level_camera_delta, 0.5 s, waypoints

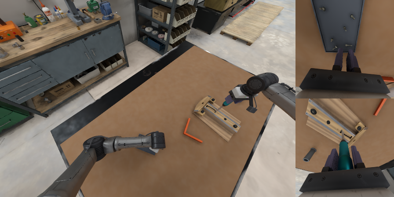R 500 515 286, -1 100 3, -100 -1 0, 36. L 52 718 66, 0 100 0, 48 0 88, 14. Base. Head 0 60. Camera 760, 0 87 50, 100 0 0

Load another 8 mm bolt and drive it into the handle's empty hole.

R500499500500500500464 L500500500 B500500500
